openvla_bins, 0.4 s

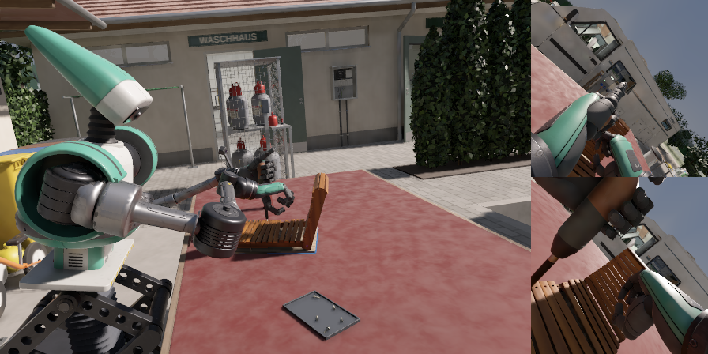R 71 107 1164, 59 78 23, 74 -63 25, 0, tips 17 36 106, 18 58 108, 6 43 74, -10 40 66, -21 39 59. L 8 -24 1191, 37 9 -93, -90 30 -32, 0, tips 66 -95 79, 21 -45 79, 5 -43 78, -11 -36 74, -28 -42 75. Base. Camera 481, -9 -97 -22

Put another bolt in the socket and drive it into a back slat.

128 128 128 128 128 128 0 128 128 128 128 128 128 128 128 128 128 128 128 128 128 128 128 128 128 128 128 128 1 128 128 128 128 128 128 128 128 128 128 128 128 128 128 128 128 128 128
